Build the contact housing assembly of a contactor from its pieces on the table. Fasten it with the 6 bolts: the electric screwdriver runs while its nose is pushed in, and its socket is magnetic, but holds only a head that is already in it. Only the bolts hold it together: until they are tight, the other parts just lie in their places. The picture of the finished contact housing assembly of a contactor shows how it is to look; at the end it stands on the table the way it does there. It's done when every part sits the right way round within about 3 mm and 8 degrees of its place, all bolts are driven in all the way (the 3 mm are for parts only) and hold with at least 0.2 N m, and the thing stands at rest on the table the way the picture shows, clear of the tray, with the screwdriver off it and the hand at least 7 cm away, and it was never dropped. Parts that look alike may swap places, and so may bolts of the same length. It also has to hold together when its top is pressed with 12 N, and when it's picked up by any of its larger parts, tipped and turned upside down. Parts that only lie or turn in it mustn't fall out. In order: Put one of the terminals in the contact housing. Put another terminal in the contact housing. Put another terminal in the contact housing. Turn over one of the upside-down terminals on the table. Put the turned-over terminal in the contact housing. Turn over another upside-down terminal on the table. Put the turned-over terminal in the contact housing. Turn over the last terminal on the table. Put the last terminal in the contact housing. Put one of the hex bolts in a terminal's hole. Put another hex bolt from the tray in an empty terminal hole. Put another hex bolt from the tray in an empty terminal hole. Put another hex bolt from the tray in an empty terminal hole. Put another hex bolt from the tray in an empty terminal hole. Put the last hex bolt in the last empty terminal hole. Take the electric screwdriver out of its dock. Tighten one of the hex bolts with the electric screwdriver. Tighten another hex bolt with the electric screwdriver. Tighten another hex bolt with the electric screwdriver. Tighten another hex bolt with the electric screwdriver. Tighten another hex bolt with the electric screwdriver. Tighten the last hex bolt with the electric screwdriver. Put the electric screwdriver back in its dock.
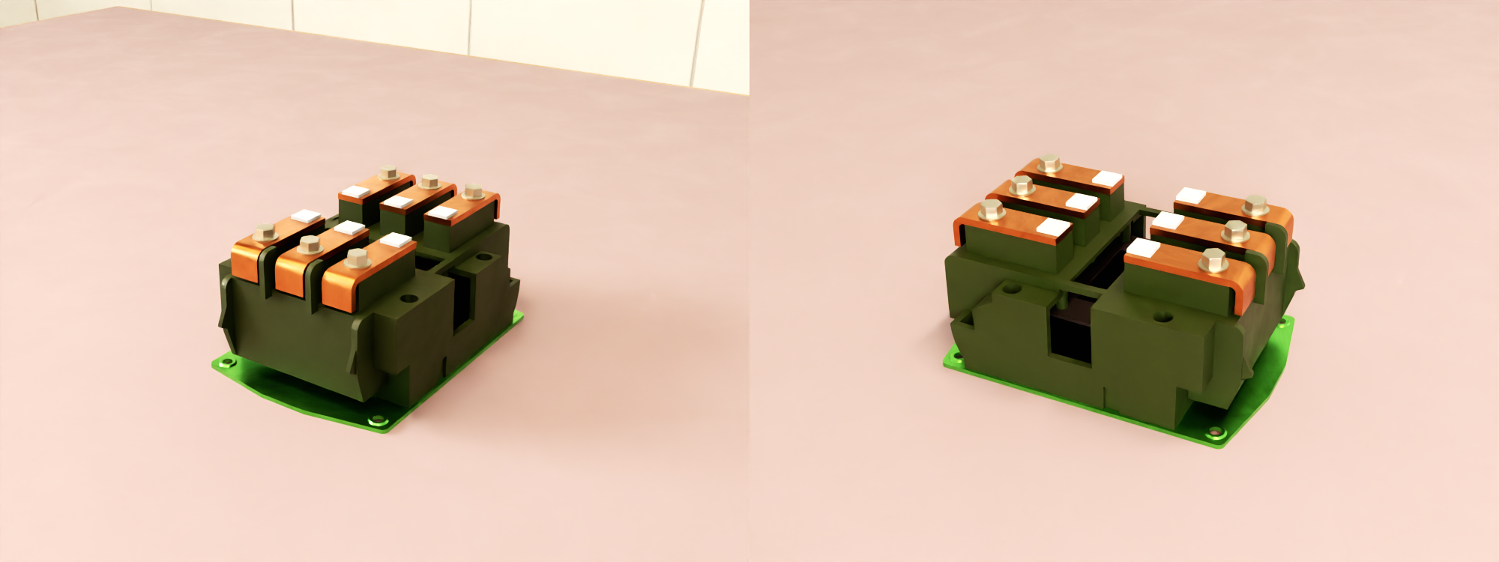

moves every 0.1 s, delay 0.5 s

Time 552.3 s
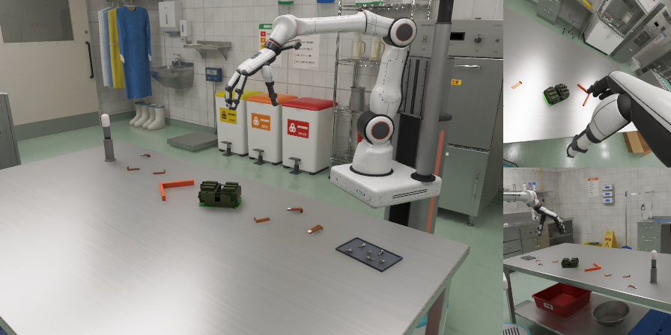C518 R504566633500600500408500460136t521485675i530648677m506649678r482650673l460647646e635507659

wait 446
Ri499500500m500495500
Ri496500500m500466495r500478501l501493503
Ri494500500m501428470r501439488l503462509
Ri493500499m502426443r503412448l509419487
Rm503453439r503433426l509417448
Rm502483463r502471437l506452433
R500500500m501496487r501497470l502489456
Rm500498492l500502483
Rr501501498l501500497
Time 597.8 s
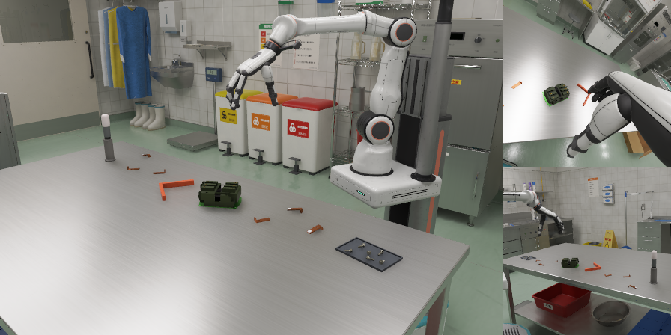C518 R504566633500600500408500460124t521485675i526648677m506611671r482623673l461635651e635507659

Rl501500497
Rr500500499l501500498
hold
Rl500501498
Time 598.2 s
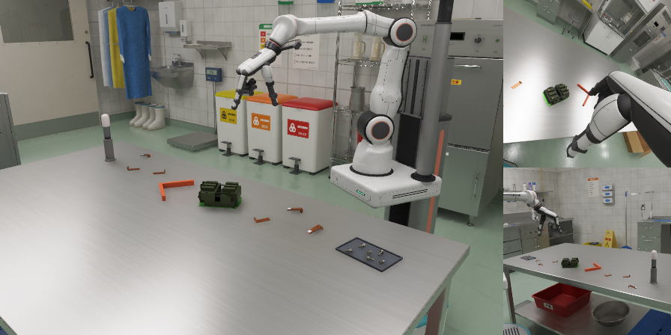C518 R504566633500600500408500460097t521484675i522643678m509562611r485557595l470555590e635507659

Rl500501499
hold
hold
hold
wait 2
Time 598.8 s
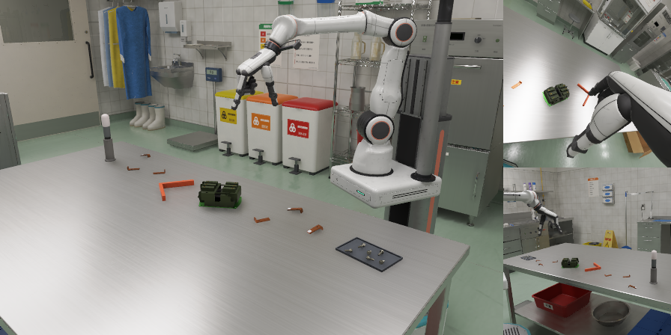C518 R504567633500600500408500460097t521484675i522643678m508562605r486557594l470556585e635507659

R501498500
R501496499
R502495497500499500500
R503497495499498500500t500501500i499500500
R505499491499496500500t500507501i500495500
R508502487498495499500t500512501i500490500
R511508480497494498500t500516501i500489500
R514514475497492498500t500513500i500490499
R517519470497489498500t500513500i500489500
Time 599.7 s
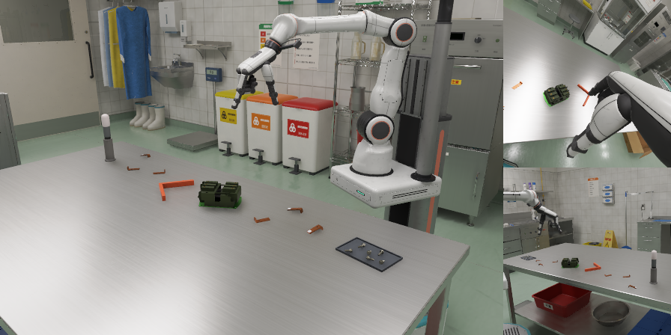C518 R504565632500600500408500460097t521484675i522643678m508562605r486557594l470556585e636507659

R519524466496488498500t500513500i500488500
R520528464495488498500t500513500i500487500
R520530465495488497500t500511500i500488496
R519531467496489497500t500509496i500488488
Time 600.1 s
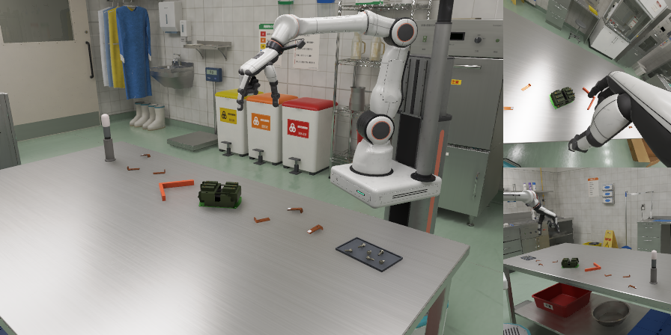C518 R508567626501600497412500453080t522496677i522633678m508562605r486557594l470556585e636507660

R518533466496489497500t500509490i502488479
R517534468496490497500t501510483i502490483
R516537470496490497500i502490491
R516538472496490497500t500504490i501489498
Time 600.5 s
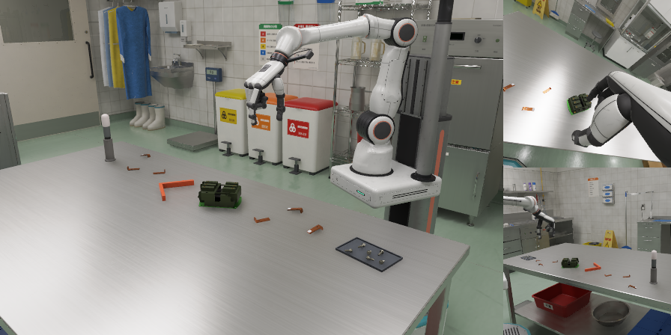C518 R517579610505600493422500437053t522515677i521616678m508562605r486557594l470556585e636507661

R515539473496491497500t501507494i501488500
R514541474496492498500t502512496i501495500
R513542476497492498500i501495500
R511543480497493498500t501507499
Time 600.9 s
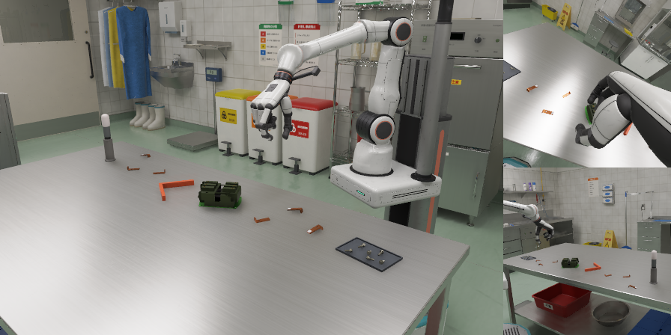C518 R524591597511599491432501426034t522526667i523601658m508562605r486557594l470556585e632506661

R509545483497495498500t500502500
R507542487498496499500t500501500
R505537491498497499500t500502500
R503529495t500504500
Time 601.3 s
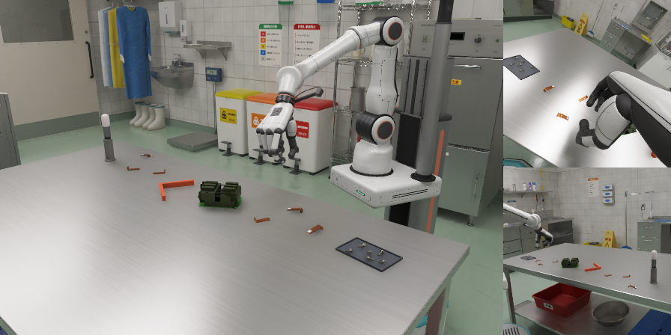C518 R531609584517598489444500417019t523535656i525590657m508561605r486557594l470556585e622506658

R501520498t500502499i500498499l500500499
R500512500t500503498i500496498m500500497r500501497l500500497
R500509501t500501500i499500500m500500501r500501500l501500500
Rr500500501l501500501
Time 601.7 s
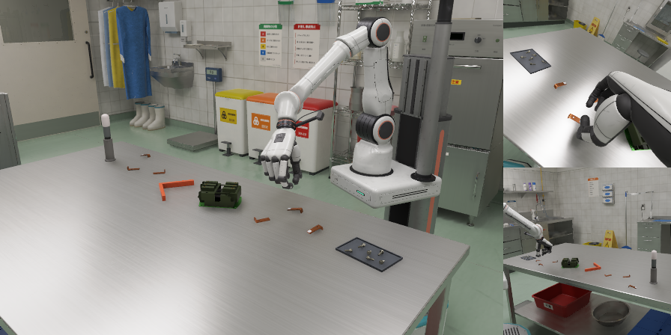C518 R536627576521597489452501412011t524542655i525587657m508561605r486557594l470556585e609507652

R500501501i500502501
hold
hold
hold
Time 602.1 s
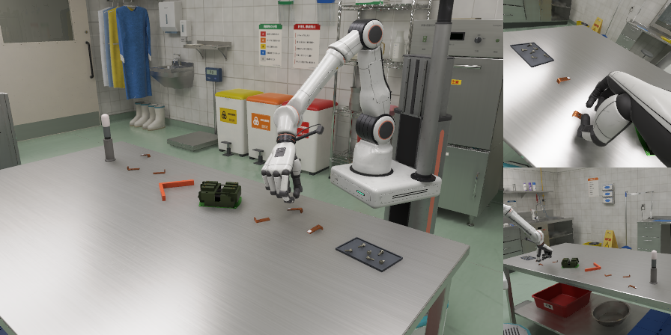C518 R537637575522597488453500412007t525545654i525586656m508561604r486557593l469556584e603508649

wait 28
R502503500
R505507499
R506511499501499501500
R506512499
R504510500
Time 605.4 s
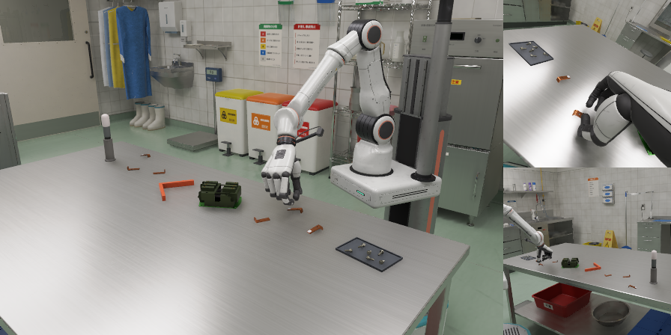C518 R536639575521597488453499412007t525546655i525587657m509561606r486557594l470556585e602508648

R501506501
R500503501
hold
hold
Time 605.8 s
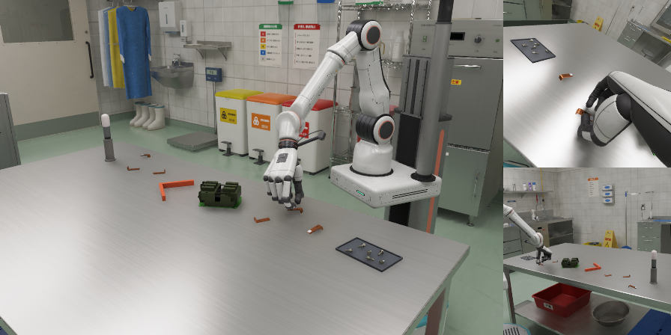C518 R538643574521597489453500411007t525546655i525587657m509561606r486557594l470556585e600509647

hold
hold
hold
hold
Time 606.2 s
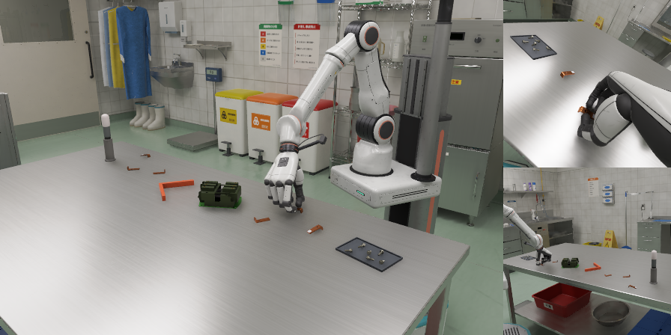C518 R539645574521597489453500412007t525546655i525587657m509561606r486557594l470556585e599509646

hold
Rt500504500i500496500
Rt500506500i500495500
Ri500495500
Ri501494500
Rt500503500i501494500
Rt500498500i501494500
Rt500500499i500498498m500501499r500500499l500500499
Rt500503498i500497497m500500496r500500496l500500497
